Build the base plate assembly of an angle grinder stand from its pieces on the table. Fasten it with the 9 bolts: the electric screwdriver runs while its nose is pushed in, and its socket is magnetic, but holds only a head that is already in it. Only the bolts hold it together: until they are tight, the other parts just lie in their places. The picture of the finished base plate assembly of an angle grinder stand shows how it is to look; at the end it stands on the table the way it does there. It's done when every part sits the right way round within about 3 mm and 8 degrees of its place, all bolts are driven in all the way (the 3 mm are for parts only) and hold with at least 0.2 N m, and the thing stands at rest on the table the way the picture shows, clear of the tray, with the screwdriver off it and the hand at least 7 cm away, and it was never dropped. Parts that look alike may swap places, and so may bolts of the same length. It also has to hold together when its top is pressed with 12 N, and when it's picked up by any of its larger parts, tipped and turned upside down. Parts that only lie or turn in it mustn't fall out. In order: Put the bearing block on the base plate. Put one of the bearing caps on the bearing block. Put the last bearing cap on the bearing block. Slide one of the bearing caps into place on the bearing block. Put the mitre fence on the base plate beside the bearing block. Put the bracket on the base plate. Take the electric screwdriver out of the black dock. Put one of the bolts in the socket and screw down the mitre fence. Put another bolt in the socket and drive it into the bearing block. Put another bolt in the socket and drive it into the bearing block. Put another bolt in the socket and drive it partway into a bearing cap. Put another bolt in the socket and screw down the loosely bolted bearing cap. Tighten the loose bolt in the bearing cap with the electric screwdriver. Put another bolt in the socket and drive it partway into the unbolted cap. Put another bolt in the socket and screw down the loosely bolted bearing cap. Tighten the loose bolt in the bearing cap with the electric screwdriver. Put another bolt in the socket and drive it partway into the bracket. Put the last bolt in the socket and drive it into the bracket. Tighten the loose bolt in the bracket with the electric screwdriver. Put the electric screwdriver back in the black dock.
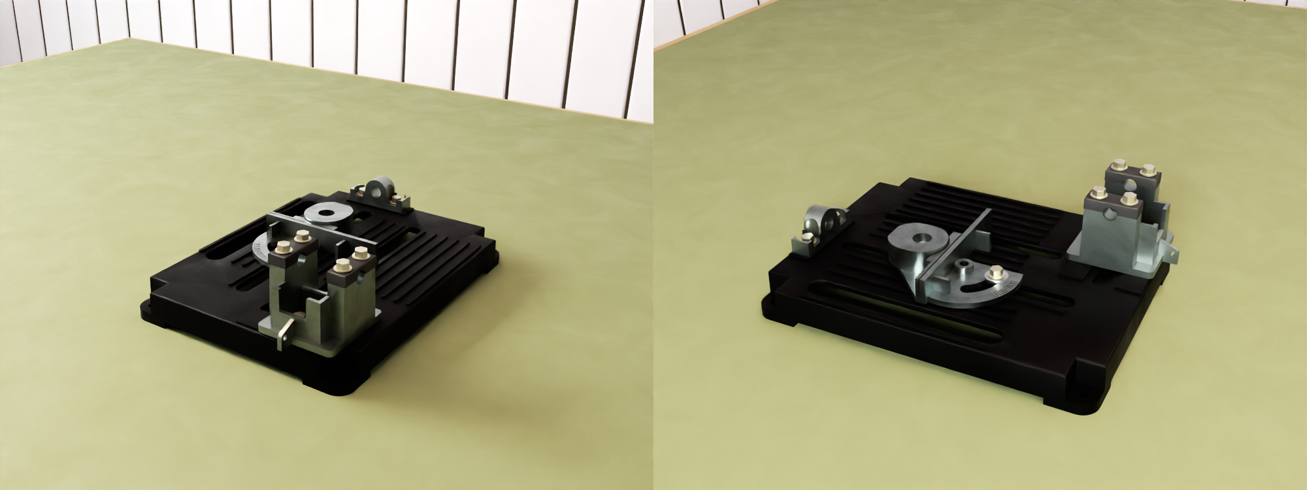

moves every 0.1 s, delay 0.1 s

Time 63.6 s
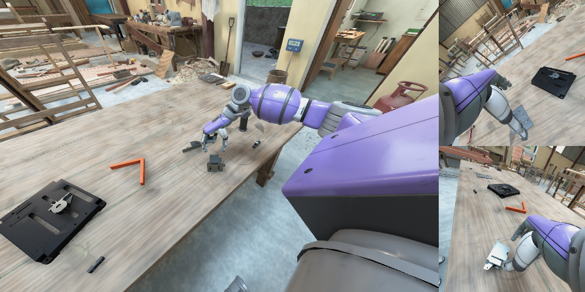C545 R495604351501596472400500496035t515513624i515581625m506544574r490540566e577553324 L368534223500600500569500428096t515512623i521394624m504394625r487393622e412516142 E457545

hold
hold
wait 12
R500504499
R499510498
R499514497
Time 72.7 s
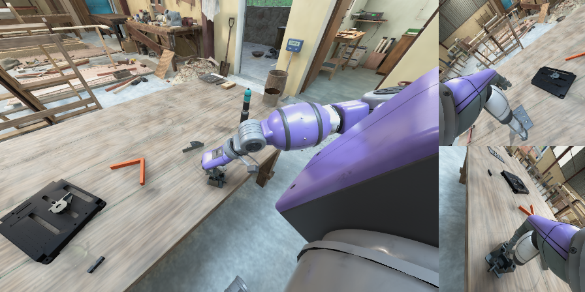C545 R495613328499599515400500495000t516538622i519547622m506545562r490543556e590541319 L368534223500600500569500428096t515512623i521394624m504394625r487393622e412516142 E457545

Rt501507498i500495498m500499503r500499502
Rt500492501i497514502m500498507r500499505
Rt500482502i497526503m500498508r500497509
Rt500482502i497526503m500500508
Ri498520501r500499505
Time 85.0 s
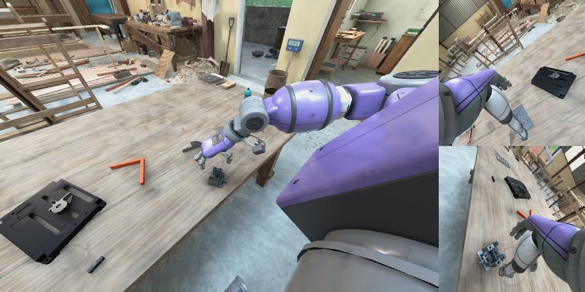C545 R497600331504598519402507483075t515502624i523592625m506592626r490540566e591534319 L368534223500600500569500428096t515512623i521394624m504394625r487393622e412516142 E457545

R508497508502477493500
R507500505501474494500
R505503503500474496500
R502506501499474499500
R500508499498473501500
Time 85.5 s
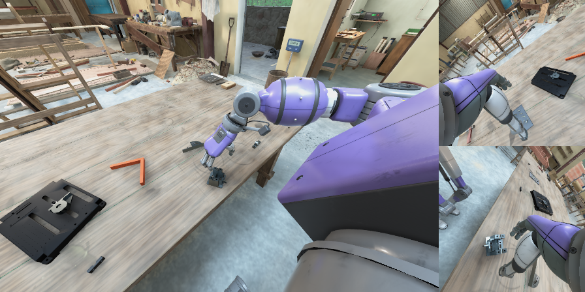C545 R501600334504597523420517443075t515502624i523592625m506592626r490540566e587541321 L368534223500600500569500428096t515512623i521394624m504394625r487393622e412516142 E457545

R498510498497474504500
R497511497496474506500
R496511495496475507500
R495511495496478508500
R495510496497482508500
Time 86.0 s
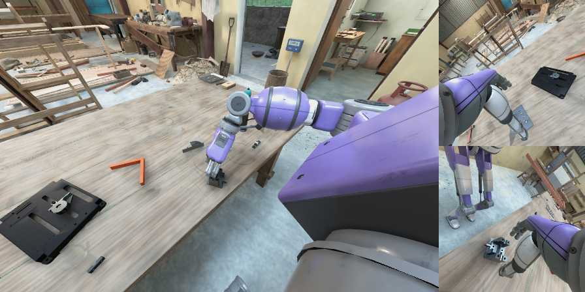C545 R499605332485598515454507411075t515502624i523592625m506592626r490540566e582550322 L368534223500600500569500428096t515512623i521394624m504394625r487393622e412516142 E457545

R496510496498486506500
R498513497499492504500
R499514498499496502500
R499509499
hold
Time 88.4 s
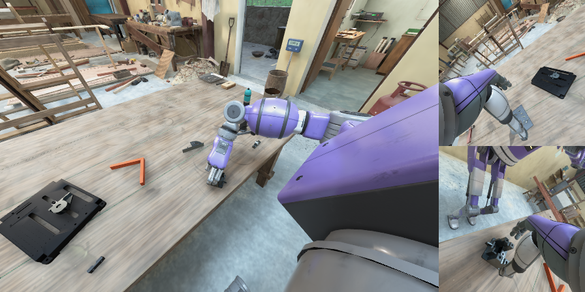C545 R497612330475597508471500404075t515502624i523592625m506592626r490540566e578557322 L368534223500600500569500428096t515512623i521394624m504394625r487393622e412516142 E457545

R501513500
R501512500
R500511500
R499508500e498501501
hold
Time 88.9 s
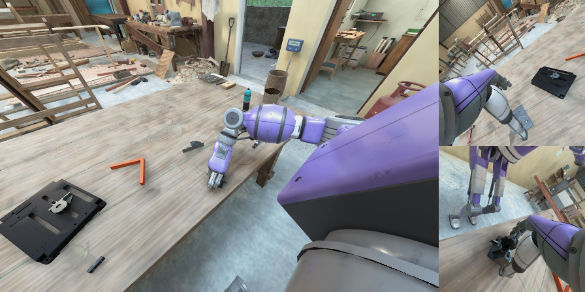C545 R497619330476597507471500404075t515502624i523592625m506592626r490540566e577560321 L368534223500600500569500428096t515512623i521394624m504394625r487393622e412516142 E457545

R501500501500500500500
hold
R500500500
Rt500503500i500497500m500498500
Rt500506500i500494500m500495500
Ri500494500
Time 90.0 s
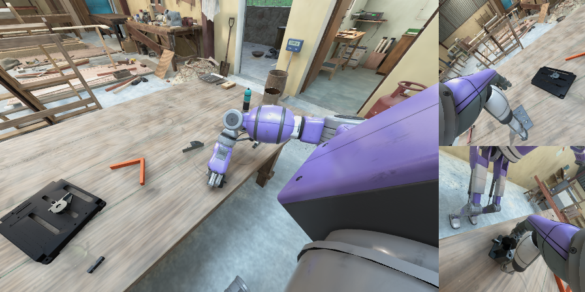C545 R497619330476597507471500404057t515510624i524582625m506582626r490540566e577560321 L368534222500600500569500428096t515512623i521394624m504394625r487393622e412516142 E457545

Rt500504500i500498500m500498499
Rt500515499i499493500m500494499r500500498
Rt501526496i499487499m500489497r500500497
Rt502529494i499485498m500486496r500500497
Rt502529493i499484497m500485496r500500497
Rt502529494r500500497
Rr500500497
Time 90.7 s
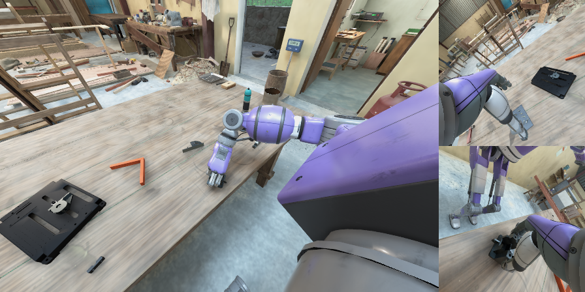C545 R497619330476597507471500404051t515514624i524580625m507579625r490540562e577560321 L368534222500600500569500428096t515512623i521394624m504394625r487393622e412516142 E457545

Rr500500497
Rr500501497
Rr500501497
hold
Rr500501498
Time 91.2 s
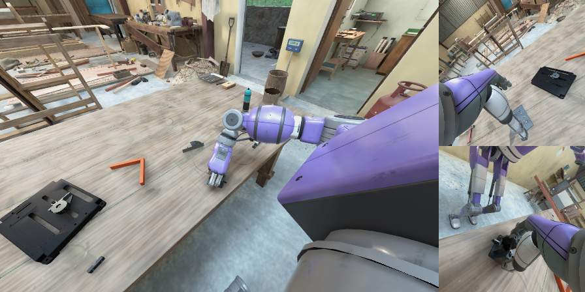C545 R497619330476597507471500404051t515514624i524579625m507579625r490541557e577560321 L368534222500600500569500428096t515512623i521394624m504394625r487393622e412516142 E457545

Rt503530494
Rr500501499
Rr500501500
R500497500
R500493500
R500489500t503530493m499486497
R500485500
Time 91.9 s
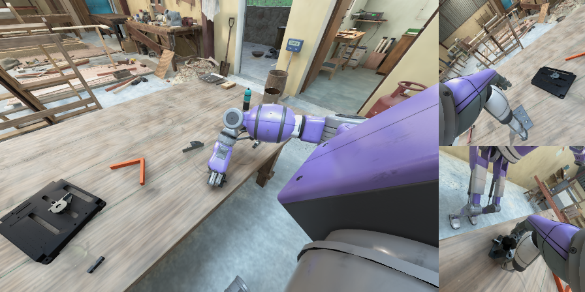C545 R497617330476597507471500404051t515514624i524579625m507579625r490543556e577559321 L368534222500600500569500428096t515512623i521394624m504394625r487393622e412516142 E457545

R500484500
R501484501
R500490500
R500496500
hold
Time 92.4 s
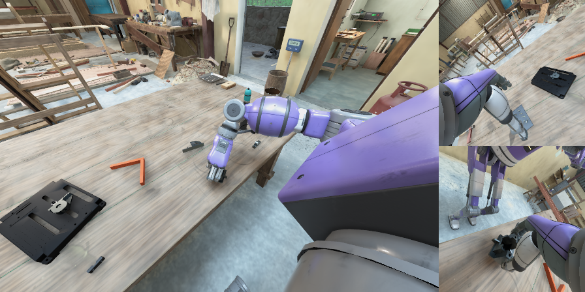C545 R497611330476597508471500404051t516514624i524580625m506579625r490543556e578556322 L368534222500600500569500428096t515512623i521394624m504394625r487393622e412516142 E457545

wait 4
Ri499484498
hold
Rt502529494
hold
hold
hold
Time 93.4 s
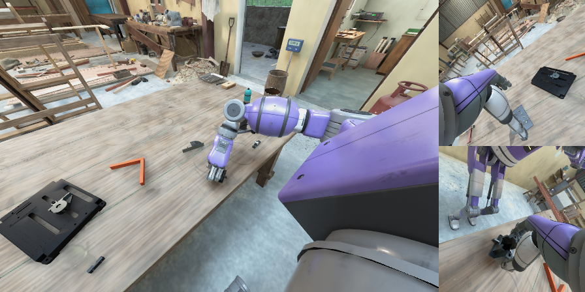C545 R497611330476597507471500404051t516514624i524580625m506579625r490543556e578556322 L368534222500600500569500428096t515512623i521394624m504394625r487393622e412516142 E457545

Rt501529493
hold
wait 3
E506500
Rt502529494 E526497
E557493
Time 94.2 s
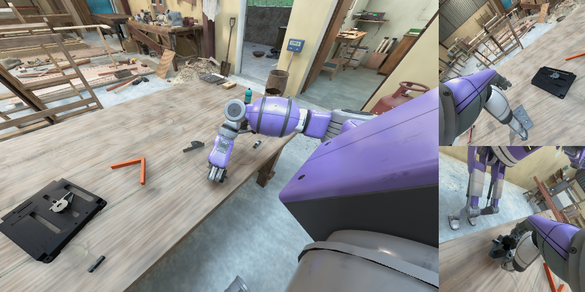C545 R498611330476597508471500404051t515514624i524580625m506579625r490543556e579556322 L368534223500600500569500427096t515512623i521394624m504394625r487393622e412516142 E457545

E590489
E620485
E640483
E649482
E646482
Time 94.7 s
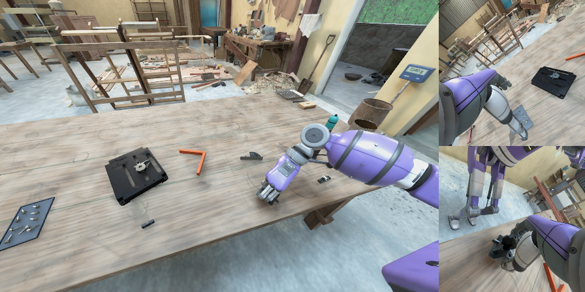C542 R545616319482597518430500429051t515514624i524580625m506579625r490543556e613562275 L380540285500600500527500404096t515512623i521394624m504394625r487393622e382521193 E489541

E632484
E607487
E574491
hold
Rt503530494
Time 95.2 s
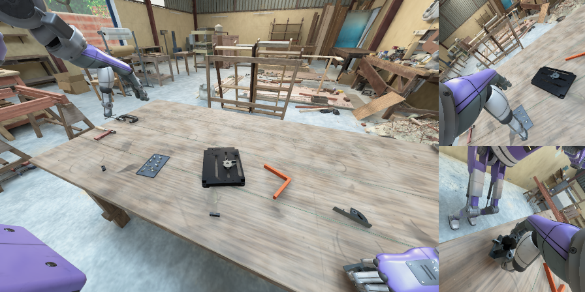C537 R589612272497597525401500487051t515514624i524580625m506579625r490543556e615558195 L438536346500600500462500407096t515512623i521394624m504394625r487393622e382517273 E524537

hold
hold
hold
hold
hold
hold
hold
hold
hold
hold
hold
hold
hold
Rt502530493
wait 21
R500499500
R500492500
R500483501
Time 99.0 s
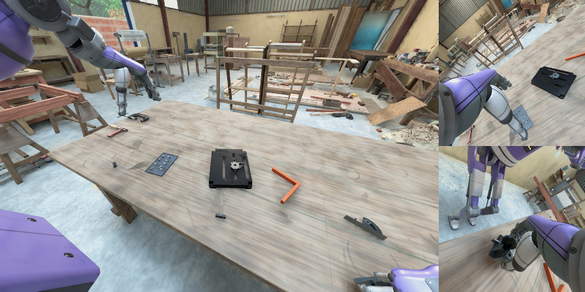C536 R591612267498597525400500493051t516514624i524580625m506579625r490543556e612558188 L445536350500600500457500410096t515512623i521394624m504394625r487393622e385517280 E526537

R500478501
R500477500
R501484499
hold
hold
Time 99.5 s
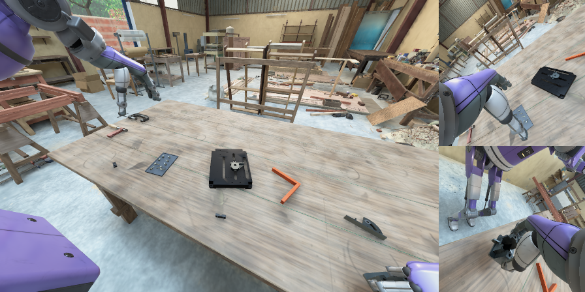C536 R591603267499597525400500493051t516514624i524580625m506579625r490543556e613555188 L445536350500600500457500410096t515512623i521394624m504394625r487393622e385517280 E526537

hold
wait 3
B500502500
B501505500
B501508500
R499499501 B501510500
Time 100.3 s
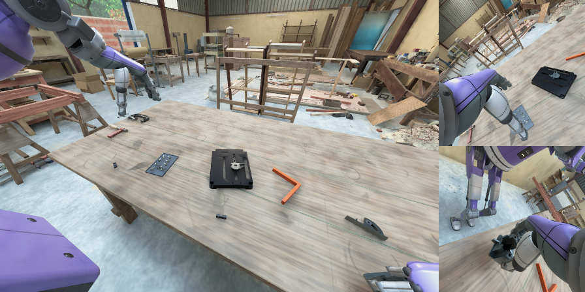C536 R591603267498597525400500493051t516514624i524580625m506579625r490543556e613555188 L445536350500600500457500410096t515512623i521394624m504394625r487393622e385517280 E526537

B501512500
B502513500
B502515500
B502518500
Rt501529493 B502520500
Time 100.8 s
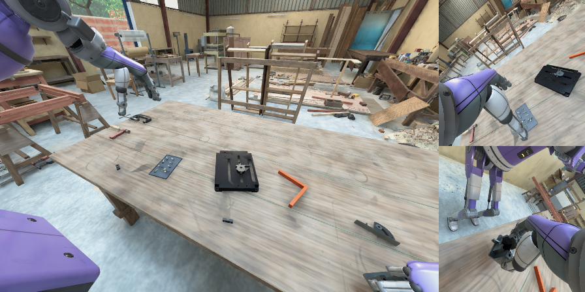C538 R590606264498597525400500493051t516514624i524580625m506579625r490543556e613558185 L444539347500600500457500410096t515512623i521394624m504394625r487393622e385520277 E526537

B502521500
B503523500
B503525500
B503526500
B503528500
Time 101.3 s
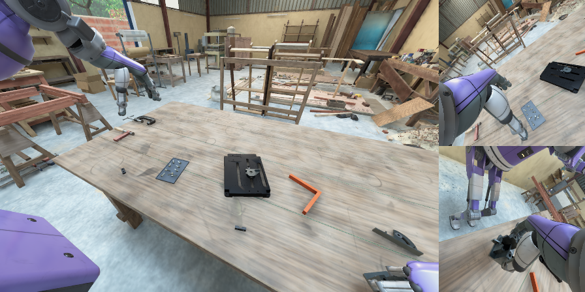C538 R586604267499597525400500494051t515514624i524580625m506579625r490543556e609556187 L440537350500600500456500410096t515512623i521394624m504394625r487393622e381519280 E526537

B503530500
Rt503529493 B504532500
B504533500
B504534500
B504535500
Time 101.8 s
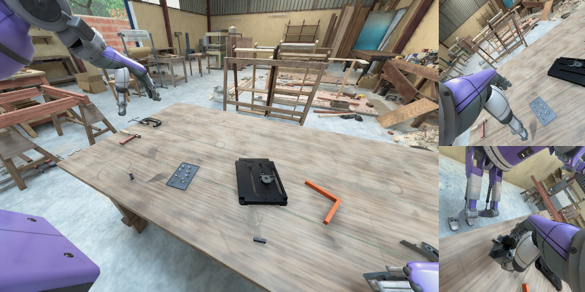C537 R595603265499597525400500493051t516514624i524580625m506579625r490543556e618555185 L448536348500600500457500410096t515512623i521394624m504394625r487393622e390518277 E526537

B504536500
Rt502529494 B504538500
B504538500
B505539500
B505539500
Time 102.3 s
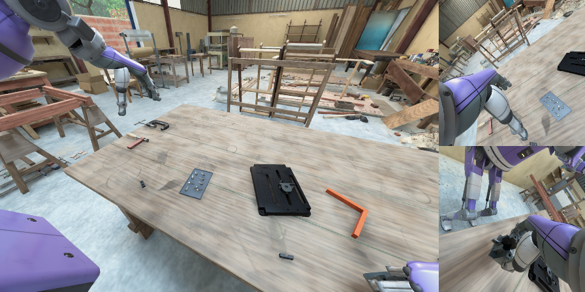C537 R590605267499597525400500495051t516514624i524580625m506579625r490543556e613557186 L445538352500600500455500411096t515512623i521394624m504394625r487393622e386519282 E526537

B504540500
B504541500
B505540500
B505540500
B505541500
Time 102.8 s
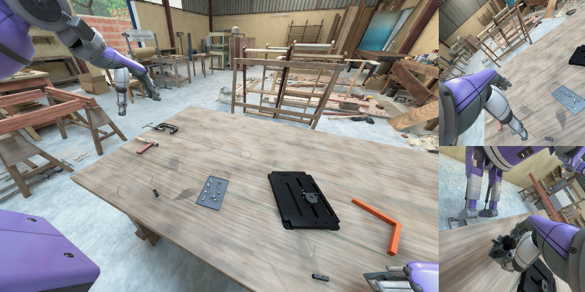C537 R590603268499597525400500494051t516514624i524580625m506579625r490543556e614555187 L444536351500600500456500410096t515512623i521394624m504394625r487393622e386518280 E526537

B505542500
B504541500
B504541500
B504539500
B505539500
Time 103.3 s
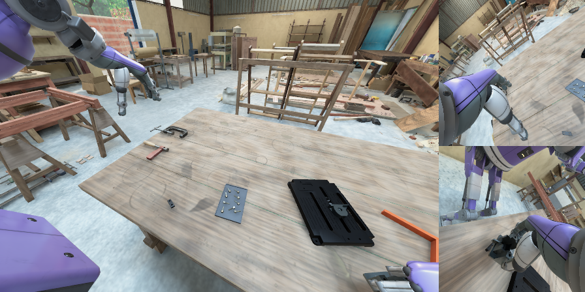C537 R590606268499597525400500493051t516514624i524580625m506579625r490543556e614558188 L444539351500600500457500410096t515512623i521394624m504394625r487393622e386521280 E526537

B505539500
B505539500
B504538500
B504536501
B504535501
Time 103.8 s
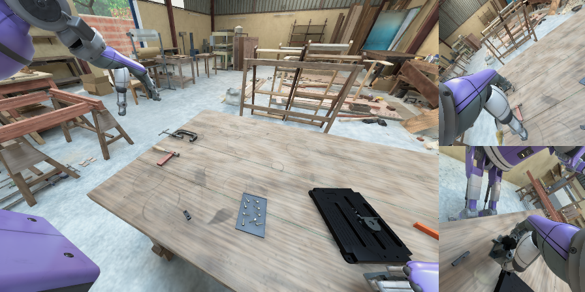C537 R595604266499597525400500494051t516514624i524580625m506579625r490543556e619556186 L449537349500600500456500410096t515512623i521394624m504394625r487393622e391518278 E526537

R500500500 B504534500
B504532499
B503531500
B503529500
B503528500
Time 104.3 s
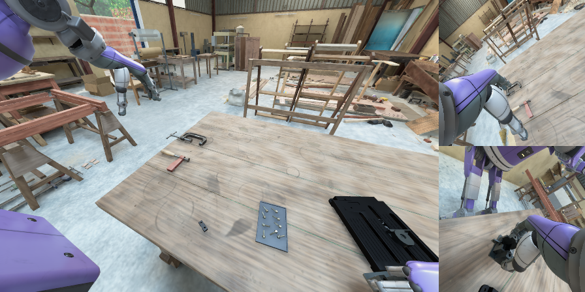C537 R591604269498597525400500493051t516514624i524580625m506579625r490543556e615556190 L445537352500600500457500410096t515512623i521394624m504394625r487393622e387519281 E526537

B503526500
B503525500
B503522500
B502521500
B502519500
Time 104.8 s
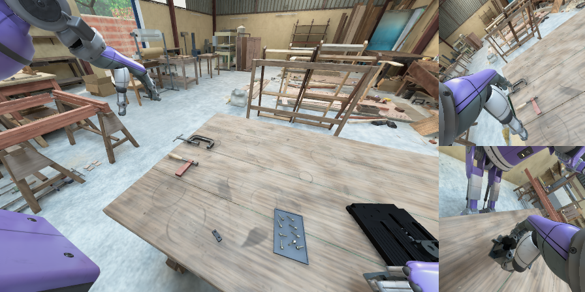C537 R591602271499597525400500493051t516514624i524580625m506579625r490543556e615554191 L445535353500600500457500410096t515512623i521394624m504394625r487393622e387516283 E526537

B502517500
B502515500
B501512500
B501510500
B501509500
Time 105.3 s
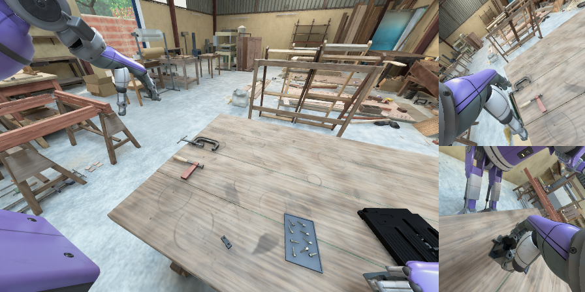C537 R591604267498597525400500492051t516514624i524580625m506579625r490543556e615556188 L444537348500600500458500409096t515512623i521394624m504394625r487393622e385518277 E526537

Ri498484497 B501507500
hold
B500501500
Rm500487497
hold
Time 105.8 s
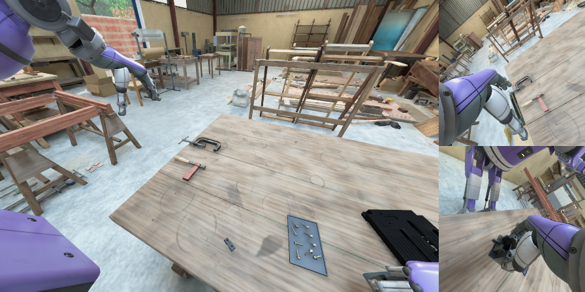C536 R594602268498597525400500493051t515513624i524579625m506579625r490543556e617554189 L448535350500600500457500410096t515512623i521394624m504394625r487393622e388517280 E526537

hold
hold
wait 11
E490500
E466500
Rm499487497 E433501
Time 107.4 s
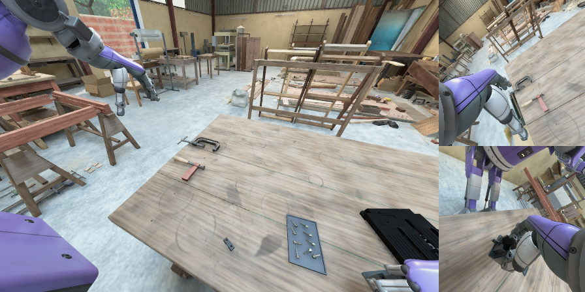C536 R594602268498597525400500492051t515513624i524579625m507579625r490543556e617554190 L447535350500600500458500409096t515512623i521394624m504394625r487393622e388517279 E525537

E400501
E375501
E359501
E356501
E364501
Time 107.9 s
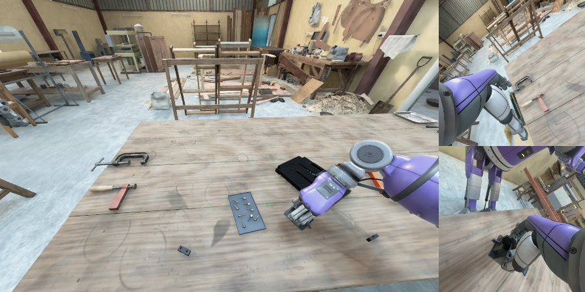C538 R561606305487597521416500446051t515513624i523579625m506579625r490543556e619558247 L393539307500600500506500400096t515512623i521394624m504394625r487393622e374520217 E491537

E387500
E421500
hold
hold
hold
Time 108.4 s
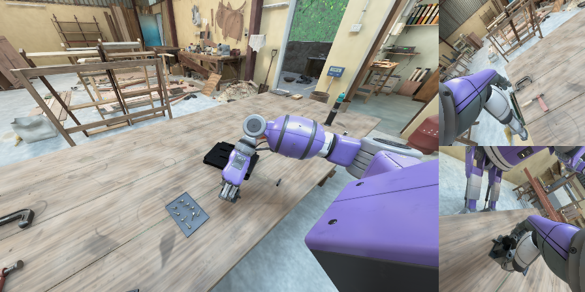C536 R507606325477597510459500409051t515513624i523579625m506579625r490543556e588559307 L366540234500600500559500420096t515512623i521394624m504394625r487393622e400521149 E463537

Rt501530493
hold
Rt501530494
hold
hold
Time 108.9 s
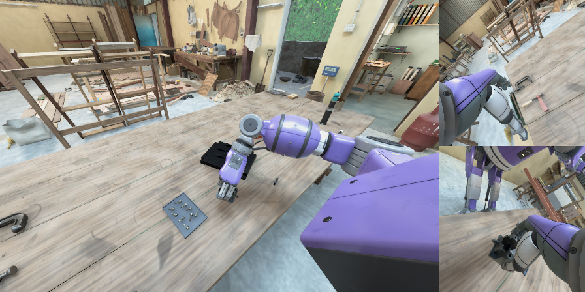C536 R505606325477597510461500408051t514513624i523579625m506579625r490543556e586559309 L366540231500600500561500421096t515512623i521394624m504394625r487393622e401521147 E462537

hold
Rt503530493
hold
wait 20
R499498502500501500500
R496495506500505500500
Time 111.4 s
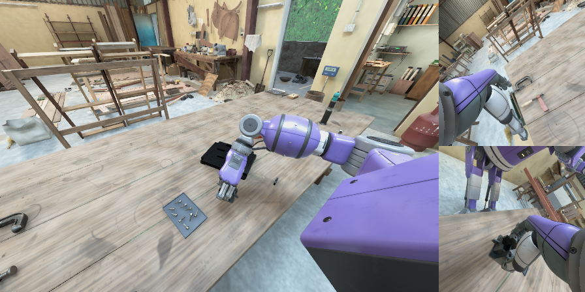C536 R505606325477597510461500408051t515514624i523579625m506579625r490543556e586559309 L366540231500600500561500421096t515512623i521394624m504394625r487393622e401521147 E462537

R492491512500510500500
R489486518500515500500
R486482523500520500500
R484480526500523500500
R484479529500524500500
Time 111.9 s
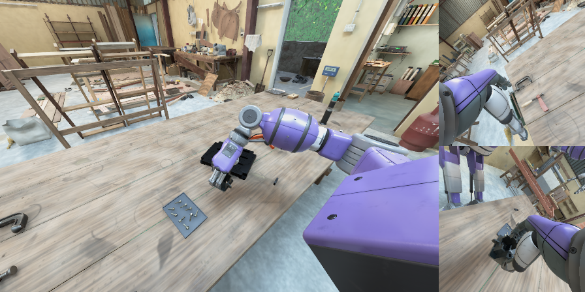C536 R500600334481597515439500421051t515514624i523579625m506579625r490543556e584559311 L366540231500600500561500421096t515512623i521394624m504394625r487393622e401521147 E462537

R484479529500524500500
R485481528501524500500
R486483527501525500500
R485483528501525500500
R486484528500525500500
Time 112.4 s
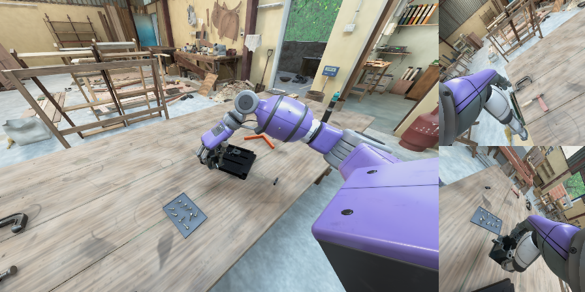C536 R492590350490597523410501457051t515514624i523579625m506579625r490543556e579558314 L366540231500600500561500421096t515512623i521394624m504394625r487393622e401521147 E462537

R487485527500525500500
R488487526501524500500
R489488526501524500500
R489490526501524500500
R490492526501525500500i499485497
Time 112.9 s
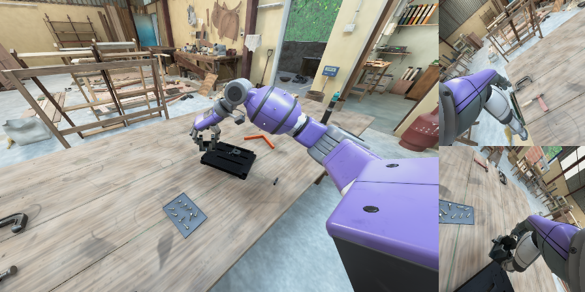C536 R486582364501597525400501501051t515514624i523579625m506579625r490543556e570558318 L366540231500600500561500421096t515512623i521394624m504394625r487393622e401521147 E462537

R491493523501525500500
R492494522500525499500
R492497521500525499500e480497507
R493499520501525499500
R495500518501524500500i499484498
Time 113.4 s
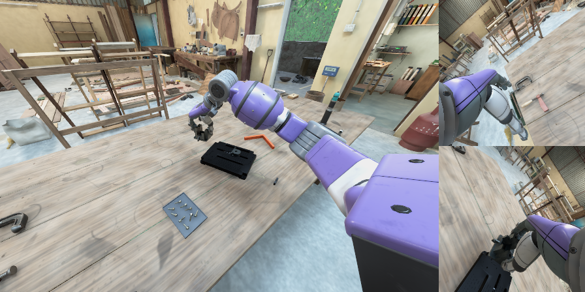C536 R482580377513597522411501546051t515514624i524580625m506579625r490543556e560557322 L366540231500600500561500421096t515512623i521394624m504394625r487393622e401521146 E462537

R496501516501524500500
R497503515500524499500
R498505515500524499500
R499507514501525499500
R500510512501525499500
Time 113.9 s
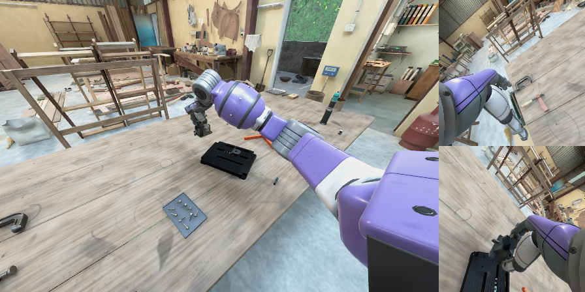C536 R481581385521597514441501581051t515514624i524580625m506579625r490543556e548557324 L366540231500600500561500421096t515512623i521394624m504394625r487393622e401521146 E462537

R500511511500524500500t502529494
R502513509500524500500
R504516508501525499500
R505518506501525499500
R505520504500524499500
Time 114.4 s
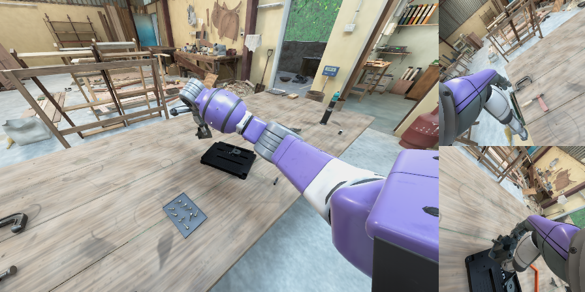C536 R482588390526597504483501599051t515514624i524580625m506579625r490543556e536559324 L366540231500600500561500421096t515512623i521394624m504394625r487393622e401521146 E462537

R506523501500524499500
R508524499500524499500e483502496
R509525498500524500500
R509526496500522500500
R509528495500519499500
